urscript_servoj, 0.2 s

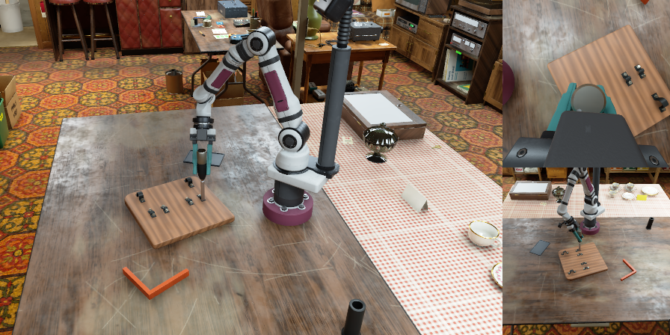R joints 83 19 125 -129 -64 60, 142 -252 146, 43 25 -87, 50 -86 0, 32. Camera 1142 506 932, -74 -42 -52, -51 86 3
servoj([1.4484, 0.3231, 2.1786, -2.2454, -1.1132, 1.0438])
rq_move(153)

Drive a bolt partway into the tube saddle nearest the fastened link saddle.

servoj([1.4463, 0.3268, 2.1824, -2.2462, -1.1024, 1.0365])
rq_move(255)
